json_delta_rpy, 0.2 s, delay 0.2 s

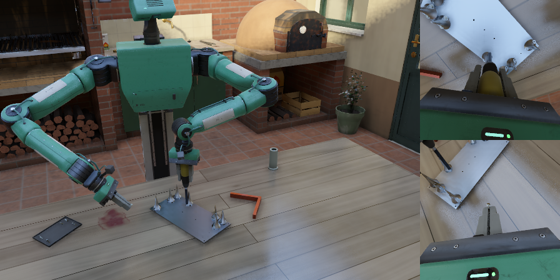R 596 -189 859, 18 68 -71, 97 -26 0, 2. L 525 44 899, 1 -1 -100, -46 -89 0, 34. Base. Camera 1768 -149 1637, -88 21 -42, 24 97 -2

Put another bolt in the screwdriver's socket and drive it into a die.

{"right": {"grip": 0.00}, "left": {"position": {"x": 0.4, "y": 0.4, "z": 3.9}, "grip": 0.00}}
